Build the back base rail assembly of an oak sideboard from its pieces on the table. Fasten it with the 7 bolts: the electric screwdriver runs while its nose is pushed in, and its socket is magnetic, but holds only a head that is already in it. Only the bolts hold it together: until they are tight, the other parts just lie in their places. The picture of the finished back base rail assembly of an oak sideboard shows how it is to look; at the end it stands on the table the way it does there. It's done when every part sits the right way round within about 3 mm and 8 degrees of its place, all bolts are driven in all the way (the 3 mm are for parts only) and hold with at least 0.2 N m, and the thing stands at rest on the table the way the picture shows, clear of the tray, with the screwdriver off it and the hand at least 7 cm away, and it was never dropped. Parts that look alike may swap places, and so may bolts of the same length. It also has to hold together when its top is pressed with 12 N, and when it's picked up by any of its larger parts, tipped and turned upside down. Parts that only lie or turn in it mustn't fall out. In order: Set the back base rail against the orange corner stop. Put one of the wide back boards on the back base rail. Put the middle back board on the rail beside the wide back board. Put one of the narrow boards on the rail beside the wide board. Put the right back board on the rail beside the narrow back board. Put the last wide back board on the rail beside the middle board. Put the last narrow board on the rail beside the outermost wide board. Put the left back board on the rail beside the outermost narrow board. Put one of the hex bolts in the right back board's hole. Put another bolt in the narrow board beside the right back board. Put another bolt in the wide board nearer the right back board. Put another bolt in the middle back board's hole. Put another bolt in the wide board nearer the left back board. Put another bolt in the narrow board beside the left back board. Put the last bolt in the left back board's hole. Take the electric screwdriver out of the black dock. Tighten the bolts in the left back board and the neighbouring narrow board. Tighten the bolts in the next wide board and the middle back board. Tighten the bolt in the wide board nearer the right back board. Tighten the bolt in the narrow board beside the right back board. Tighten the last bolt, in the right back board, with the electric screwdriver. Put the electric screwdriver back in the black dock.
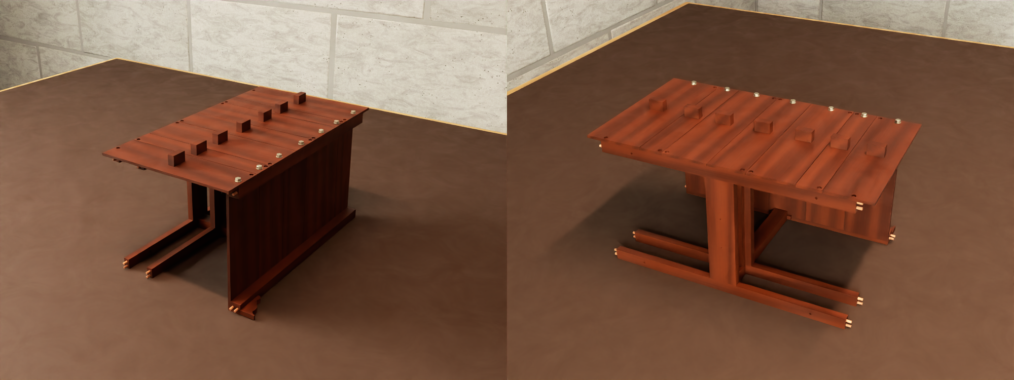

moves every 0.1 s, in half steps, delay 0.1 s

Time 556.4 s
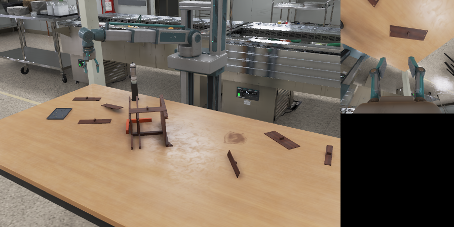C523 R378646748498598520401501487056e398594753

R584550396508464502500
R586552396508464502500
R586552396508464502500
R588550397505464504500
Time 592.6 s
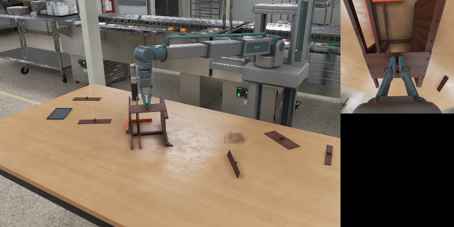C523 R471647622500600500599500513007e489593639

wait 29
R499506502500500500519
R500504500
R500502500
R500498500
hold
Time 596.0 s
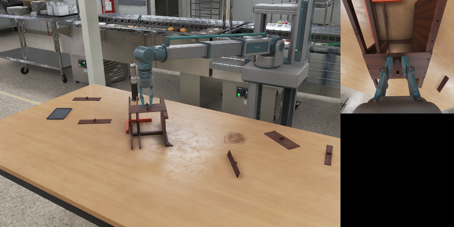C523 R471648622500600500599500513027e489594639

hold
hold
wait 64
R501490498
R502470499
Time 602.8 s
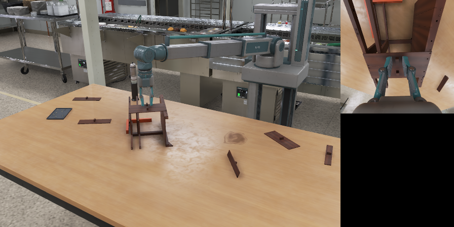C523 R471647622500600500599500513026e489593639

R519450487503494503500
R544438472508486507500
R573444451512476514500
R600460438518468518500
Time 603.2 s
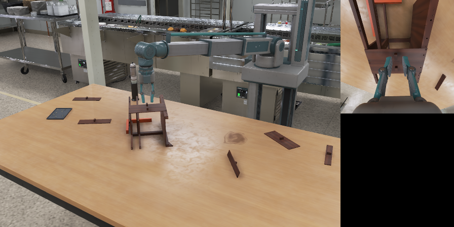C523 R473641620498600501599501516026e492588637

R618484429518462522500
R623502425520460523500
R624514423520458525500
R621524424520458523500
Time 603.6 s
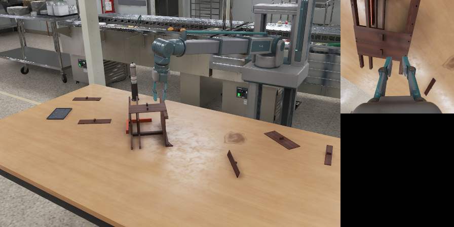C523 R489637610487599509594509533026e512585624

R621532426520456523500
R616540429520456523500
R614544428520456525500
R612544427518458524500
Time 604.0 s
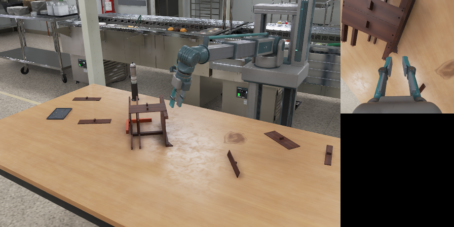C523 R505640600474596514584515552026e536590611

R610546427518458524500
R608548426518458522500
R606550428518458522500
R606550428520456525500
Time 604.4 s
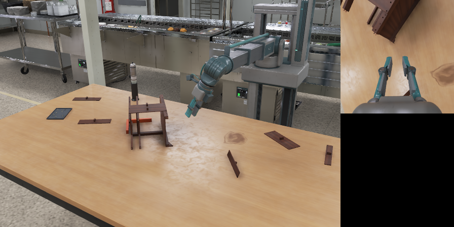C523 R524648588457589516566518573026e559600601

R608552428520456525500
R609550429518456524500
R609550431518458524500
R605548429518458524500
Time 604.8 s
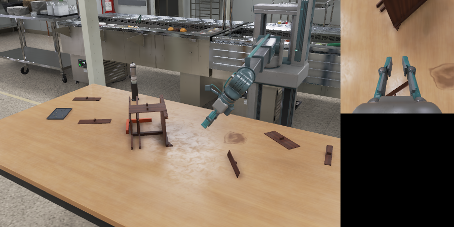C523 R538655578445582514547517586026e581611593

R604548431520458525500
R603548431518458524500
R604546433518458524500
R606544434518458524500
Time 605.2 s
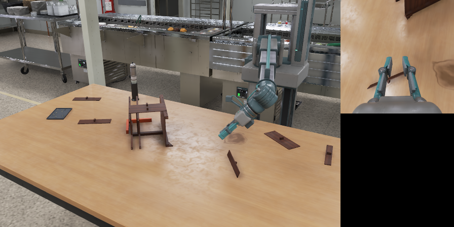C523 R556663566431572507522512597026e601622587

R603546437517458526500
R595554441518462524500
R577558452513468521500
R552560468509478513500
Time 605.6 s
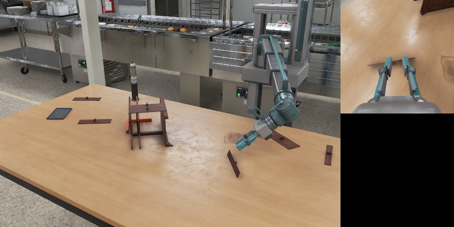C523 R570669557422563498502505600026e620633583

R528548483504488507500
R512532493
hold
R500506500
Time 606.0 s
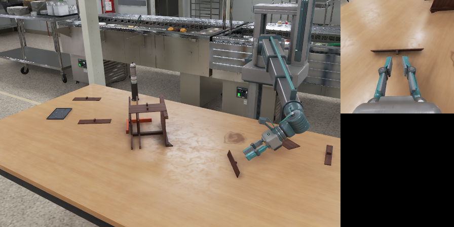C523 R578678552418557492490500599026e627643582

hold
hold
hold
hold
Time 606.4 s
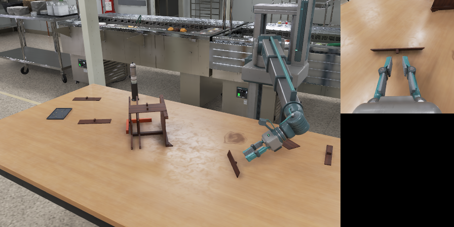C523 R578679552418557492490500599026e628643582

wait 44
R494504500
R473520498
R453536496
R451538496500502500500
R461532497
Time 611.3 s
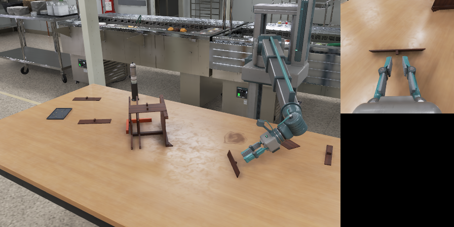C523 R575681552418557492490500599026e625645581

R473520498
R480514498
R486508498
hold
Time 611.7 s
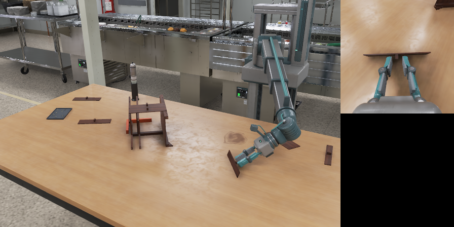C523 R570685552418557492491500600026e620649580

hold
R500500500500500500481
hold
R500500500
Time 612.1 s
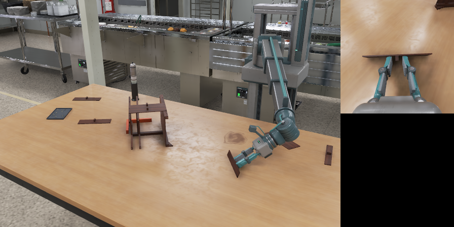C523 R569685552418557492491500600026e619649580

hold
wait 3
R500500500500500500497
R500500500500500500505
hold
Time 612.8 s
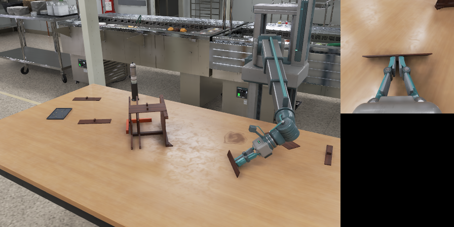C523 R569685552418557493491500600007e619649580

hold
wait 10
R500500500501500498500
R498494499501498484500
R499486498503498463500
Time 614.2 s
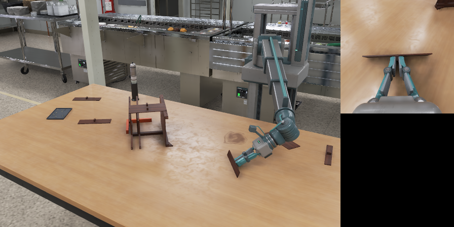C523 R569685552418557493491500600007e619649580

R501480498505498441500
R506476500507500423500
R512476502508500412500
R521476500507500408500
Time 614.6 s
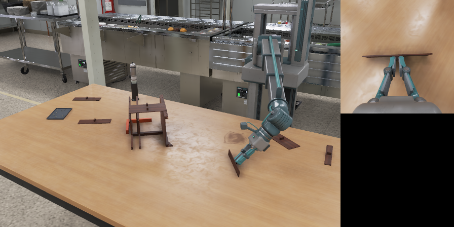C523 R569683552439579494490500600007e611638579

R527478500507500408500
R529484500508500406500
R529490500508500406500
R527498502508498406500
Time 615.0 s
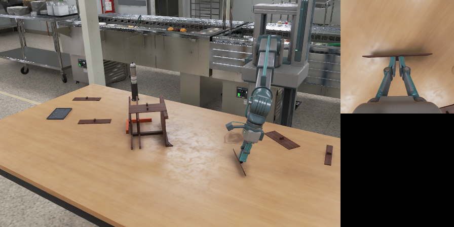C523 R573680552482598498491500600007e593625577

R523504501508498406500
R516508501508500406500
R508512500508500412500
R502514501507500423500
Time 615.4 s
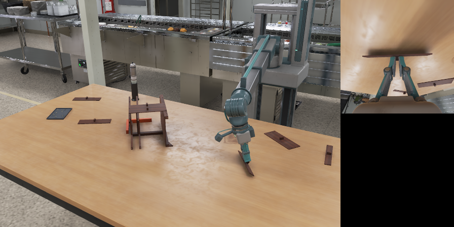C523 R577681552529596502491501600007e572625574

R498516501506500439500
R493516502503500455500
R494518500502500471500
R493518502
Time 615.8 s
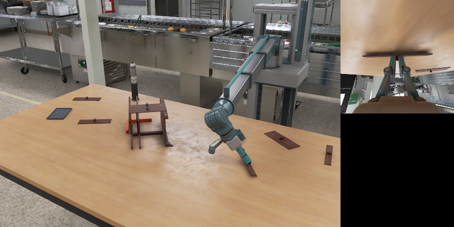C523 R576683552558581504491501600007e555634572

R496516501
hold
hold
R502506501
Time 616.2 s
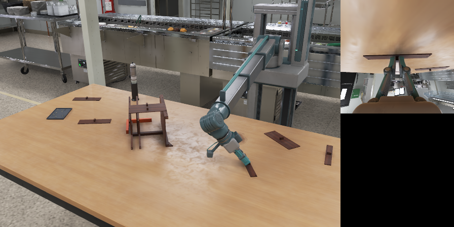C523 R575685552562578505491501600007e551638572

hold
hold
hold
R502506501502500501519
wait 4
R500502500500500500497
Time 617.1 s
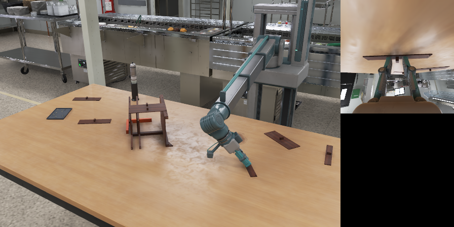C523 R576685552562578505491500600027e551638572

R500502500500500500490
R500502500500500500490
R500502500499500502500
R504502499498500514510
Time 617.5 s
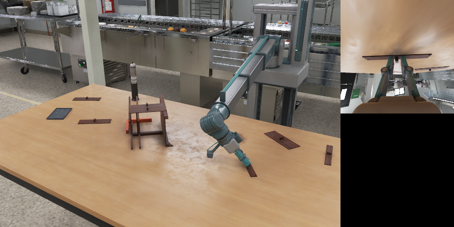C523 R576685552562578505491500600016e551639572

R506500500497500530500
R512500502498500549500
R514500502495500563500
R514500502495500572500
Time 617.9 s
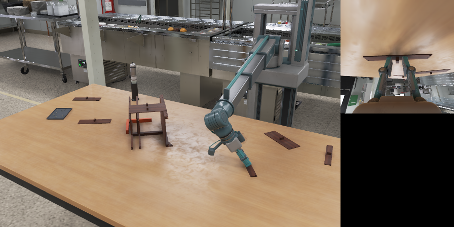C523 R576685552552585504491500600026e556635572

R512500502494500574500
R508498500494500569500
R506498500495500559500
R504498501496500541500
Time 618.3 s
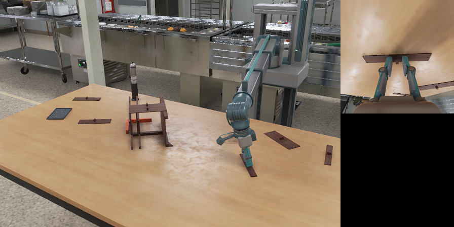C523 R578685552518598502491500600026e576628575

hold
R502500501499500510500
hold
hold
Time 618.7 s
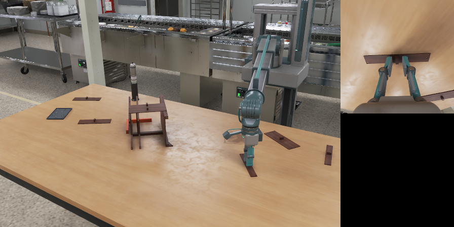C523 R579685552501600500491500600026e585627576

hold
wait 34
R500500500500500500474
hold
hold
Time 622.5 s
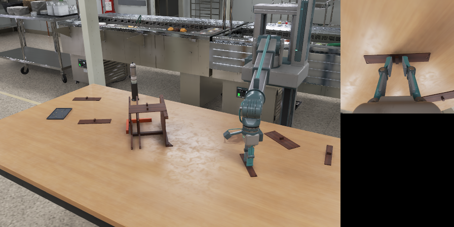C523 R579685552500600500491500600023e586627576

hold
hold
hold
hold
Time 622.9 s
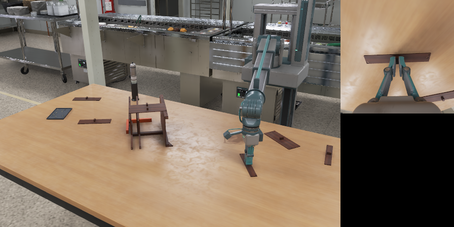C523 R579685552500600500491500600007e586627576

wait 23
R500488500
R500470500
R487446502500510500500
R468426509500524500500
R438418519502542501500
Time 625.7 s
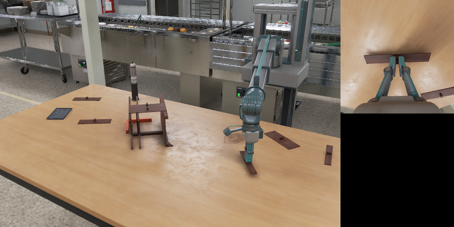C523 R578680553500600500493500600007e586624576

R414418530502558501500
R395422535502570501500
R386424538500578500500
R384426538500580500500
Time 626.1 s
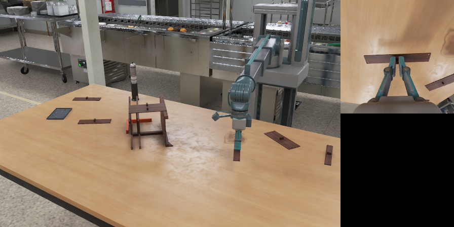C523 R565668557500600501523499597007e576613579

R381428539500580500500
R384428538502580501500
R384428538502580501500
R383426540502580501500
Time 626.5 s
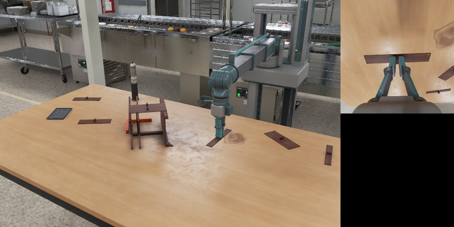C523 R548657562501600500561499579007e560603585

R381426539500580500500
R379426541500580500500
R380426539502580501500
R391432534502574501500
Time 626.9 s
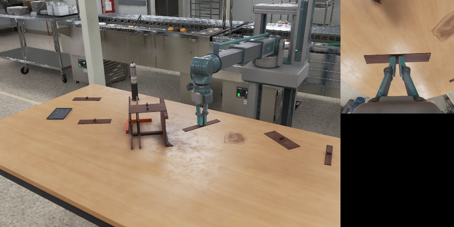C523 R530645568501600500588499547007e543593590

R408442528502564501500
R435458520500546500500
hold
R484490505500512500500
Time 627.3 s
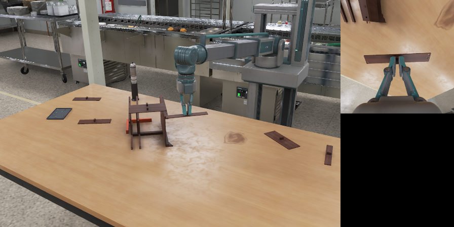C523 R516637573501600500599499516007e529584593

hold
hold
hold
hold
hold
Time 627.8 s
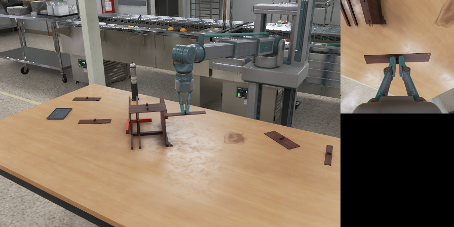C523 R515636573501600500599499513007e527583594

B500493500
B500481500
B500465500
B499452499
B499443499
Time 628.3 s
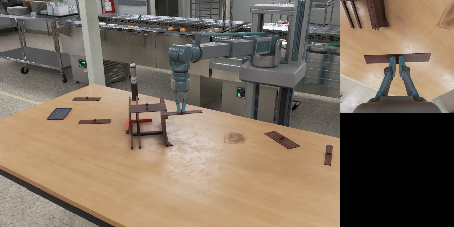C523 R509636577500600501599499513007e522583597

B499439500
B499438500
B499442500
B500450499
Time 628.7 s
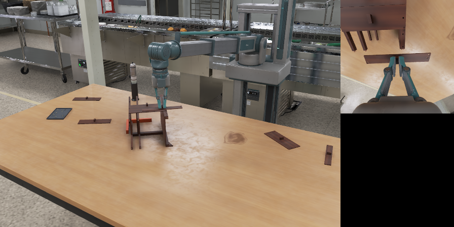C523 R488636590501600500599499513007e501583611

B500462500
B499476500
hold
hold
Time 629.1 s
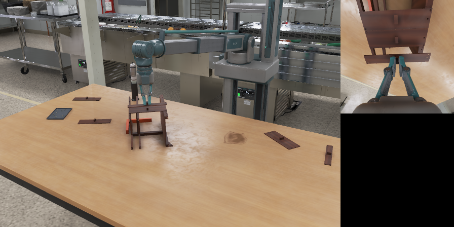C523 R473636600501600500599499513007e486583620

hold
hold
hold
hold
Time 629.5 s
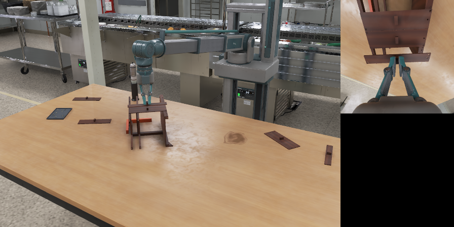C523 R473636600501600500599499513007e486583620

hold
hold
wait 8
R502510499
R505522497499500502500
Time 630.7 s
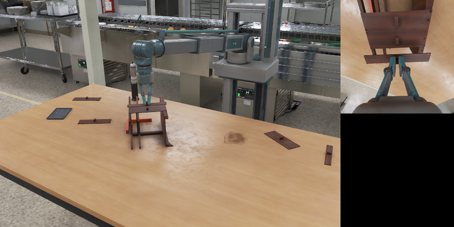C523 R473636600501600500599499513007e486583620

R505538497
R504548499
R502542501
hold
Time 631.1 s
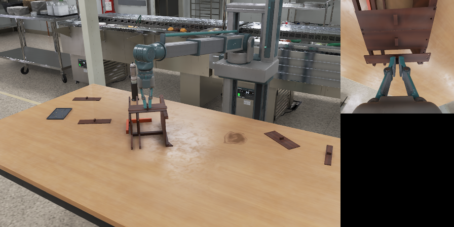C523 R474642599500600500599500513007e487587620

hold
hold
hold
hold
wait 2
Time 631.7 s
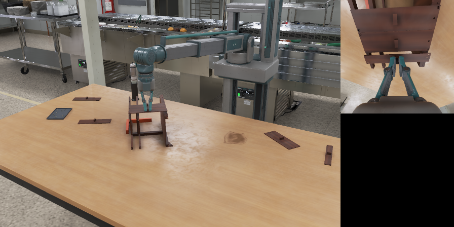C523 R474644599500600500599500513007e487590620

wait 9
R499504502
R499508502498500499500
R499512504
R499514504
R499514502
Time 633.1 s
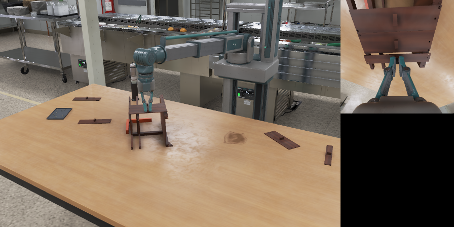C523 R474645600500600499599500513007e487591621

R500512500
R500510500
R500508500
hold
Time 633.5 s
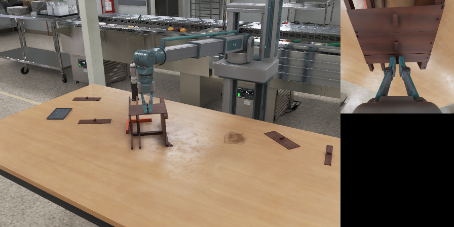C523 R474647600500600499599500513007e487593621

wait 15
R500504500500500500519
R500502500
R500500500
hold
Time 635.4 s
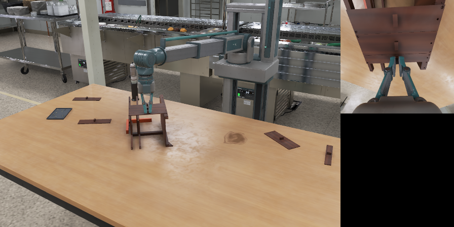C523 R474647600500600499599500513011e487593621

hold
hold
hold
hold
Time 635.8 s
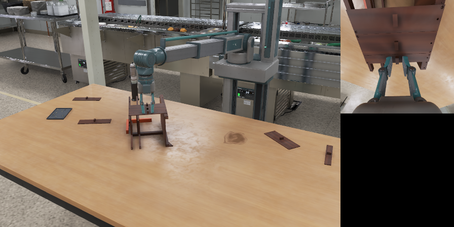C523 R474647600500600499599500513026e487593621

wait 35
R500496500
R499478502
R496456507
R475442534500502500500
R453442565
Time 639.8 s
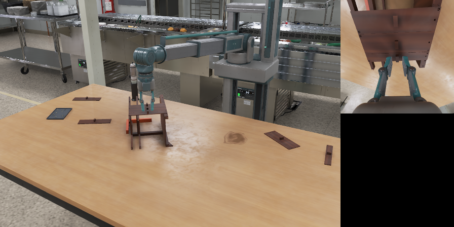C523 R474643600500600499599500513026e487590622

R429454596500504500500
R418470613500504500500
R411484619500504500500
R407492620500504500500
